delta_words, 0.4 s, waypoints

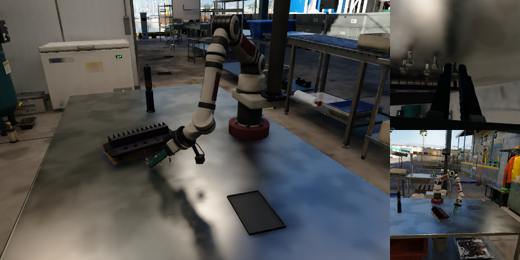R -147 458 787, -69 68 24, -43 -11 -90, 11. Camera 480, -1 40 92, 100 2 0

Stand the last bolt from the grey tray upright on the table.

R down 2 tipaway 0 close 2
